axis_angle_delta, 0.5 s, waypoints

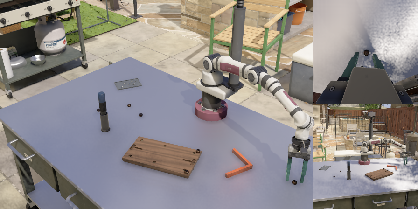R 179 581 25, 22 13 -97, -50 87 0, 44. Camera 1370 1070 1114, -58 -63 -52, -72 69 -3

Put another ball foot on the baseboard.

position: 0.0 0.3 -1.3; rotation: 1.00 -0.06 -0.01 0.1
